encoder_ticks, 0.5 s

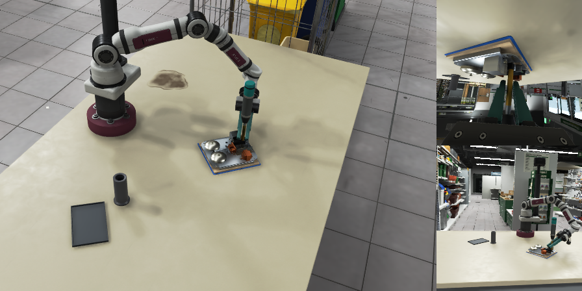R joints -32 69 70 -85 95 112, 471 62 820, 20 -84 -50, 97 23 0, 16. Camera 786 -1160 1820, -24 73 -64, 93 36 7
1679,2831,2841,1077,3125,3323,16

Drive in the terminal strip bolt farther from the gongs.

1684,2851,2792,1084,3172,3292,16
